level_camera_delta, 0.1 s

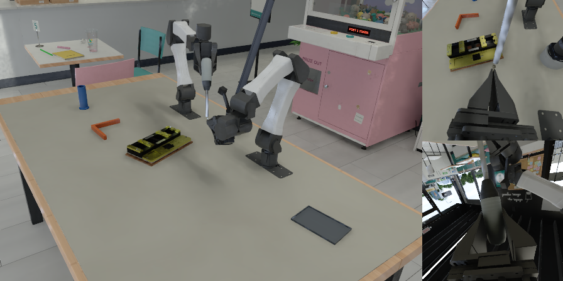R -5 413 1355, 9 4 -100, 100 0 9, 37. L 10 564 1256, -58 51 63, 80 25 54, 2. Camera 723, 1 45 89, 100 -3 0

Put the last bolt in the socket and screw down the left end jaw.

R500500500500500500490 L500497503501500499498
